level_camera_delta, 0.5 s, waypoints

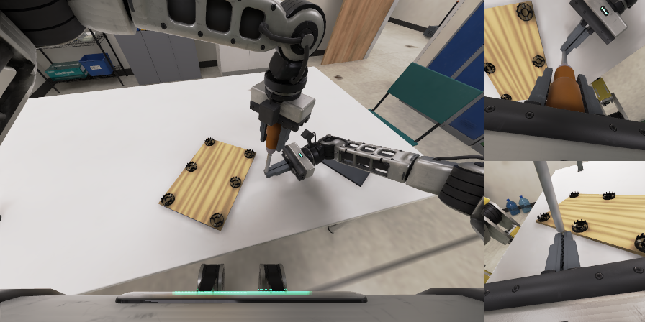R 83 416 279, -92 20 -33, -34 0 94, 2. L 73 273 274, 0 100 -1, 73 -1 -68, 37. Base. Head 0 52. Camera 479, 0 79 62, 100 0 0

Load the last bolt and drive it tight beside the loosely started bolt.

R500500500500500500498 L500501501501494500490 E500499
